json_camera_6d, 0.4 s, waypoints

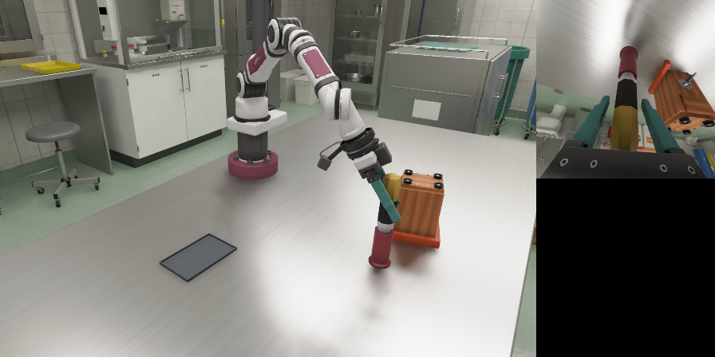R 259 59 782, 52 83 22, 28 -41 87, 58. Camera 530, 0 -90 -43
{"arm": {"position": [0.259, 0.059, 0.782], "rotation": [-0.812, 0.387, 0.438, 0.275, -0.408, 0.871], "gripper": 0.058}}

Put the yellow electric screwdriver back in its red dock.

{"arm": {"position": [0.259, 0.016, 0.759], "rotation": [-0.811, 0.387, 0.438, 0.276, -0.408, 0.870], "gripper": 0.058}}
